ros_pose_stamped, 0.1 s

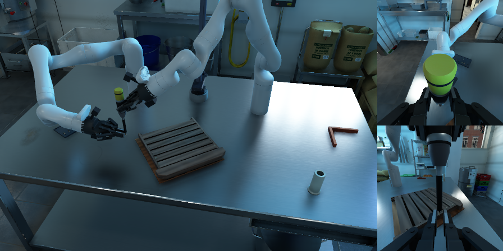R 519 -243 129, 0 99 -16, 100 0 0, 11. L 516 -206 267, 7 -80 -59, -100 -8 -1, 31. Camera 1415 218 914, -78 -15 -61, -19 98 0
right_pose: {position: {x: 0.5190, y: -0.2429, z: 0.1291}, orientation: {x: -0.537, y: -0.539, z: -0.459, w: 0.459}}
right_gripper: {position: 0.0110}
left_pose: {position: {x: 0.5162, y: -0.2056, z: 0.2665}, orientation: {x: 0.654, y: -0.606, z: 0.335, w: 0.305}}
left_gripper: {position: 0.0314}

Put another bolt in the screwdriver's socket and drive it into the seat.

right_pose: {position: {x: 0.5188, y: -0.2426, z: 0.1286}, orientation: {x: -0.537, y: -0.538, z: -0.460, w: 0.460}}
left_pose: {position: {x: 0.5162, y: -0.2056, z: 0.2715}, orientation: {x: 0.653, y: -0.606, z: 0.336, w: 0.305}}
left_gripper: {position: 0.0004}
